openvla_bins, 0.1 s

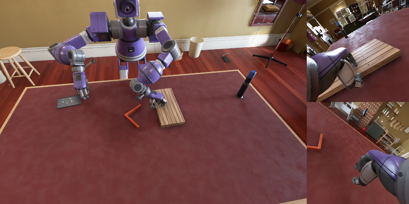R -391 -44 920, -2 68 73, 13 73 -67, 27, tips 15 26 125, 24 68 126, 7 68 126, -10 40 66. L 36 36 1022, 16 74 65, -98 21 0, 14, tips 17 -26 106, 17 -68 108, 6 -43 74, -10 -40 66. Base. Camera 789, 2 -68 -73

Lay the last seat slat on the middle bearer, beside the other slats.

128 128 128 128 128 128 70 128 128 128 128 128 128 128 128 128 128 128 128 129 128 128 128 128 128 37 128 128 128 128 128 128 128 128 128 128 128 128 128 128 128
